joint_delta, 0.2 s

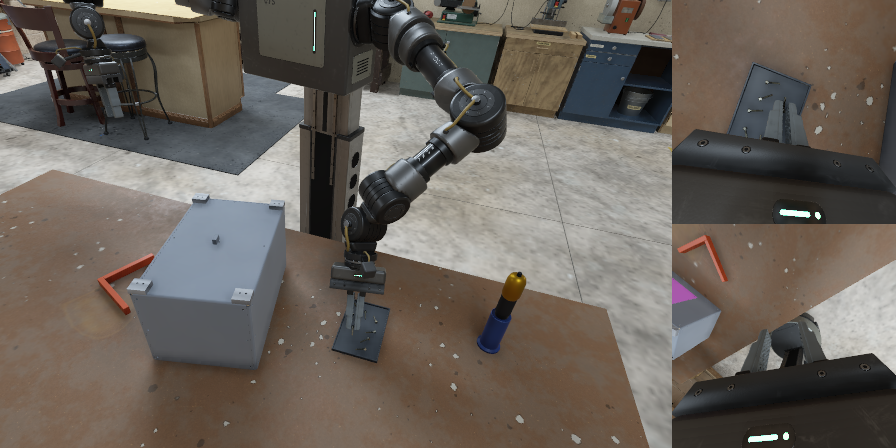R joints 109 58 -109 119 -69 7 -17, 470 -332 286, 11 21 -97, -19 -96 -23, 39. L joints 66 54 -105 91 -35 -39 136, 556 453 36, 46 20 -86, 37 -93 -2, 6. Torso joints 804. Base. Camera 1058 660 678, -72 -38 -58, -50 87 5

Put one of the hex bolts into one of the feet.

R500500500499500500499500 L548509498549433476444494 B500500500
